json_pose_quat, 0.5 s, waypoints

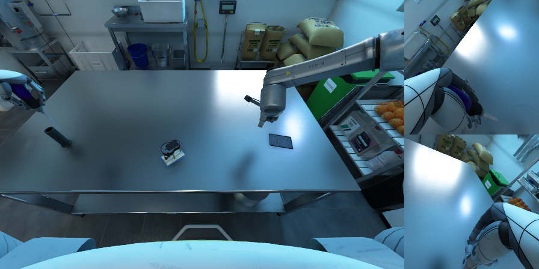R 604 -286 126, -1 3 -100, 72 -70 -3, 2, tips 18 38 122, 19 64 124, 6 47 80, -11 43 72. L 556 624 284, -11 9 -99, -88 46 14, 21, tips 16 -34 132, 27 -71 134, 7 -70 133, -12 -46 60. Base. Head 0 52. Camera 131 2 651, 61 0 -79, 0 -100 0
{"right": {"position": [0.604, -0.286, 0.126], "rotation": [0.015, -0.921, -0.390, -0.001], "gripper": 0.002, "thumb": [0.018, 0.038, 0.122], "index": [0.019, 0.064, 0.124], "middle": [0.006, 0.047, 0.080], "ring": [-0.011, 0.043, 0.072]}, "left": {"position": [0.556, 0.624, 0.284], "rotation": [0.024, 0.516, -0.854, -0.065], "gripper": 0.021, "thumb": [0.016, -0.034, 0.132], "index": [0.027, -0.071, 0.134], "middle": [0.007, -0.070, 0.133], "ring": [-0.012, -0.046, 0.060]}, "base": [0.000, 0.000, 0.000], "head": [0.000, 0.908]}

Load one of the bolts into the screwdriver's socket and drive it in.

{"right": {"position": [0.615, -0.346, 0.097], "rotation": [-0.004, -0.992, -0.129, -0.005], "gripper": 0.003, "thumb": [0.018, 0.037, 0.122], "index": [0.019, 0.065, 0.124]}, "left": {"position": [0.542, 0.509, 0.299], "rotation": [0.023, 0.438, -0.897, -0.058], "gripper": 0.006, "thumb": [0.009, -0.061, 0.121], "index": [0.024, -0.055, 0.128], "middle": [0.006, -0.057, 0.128]}}
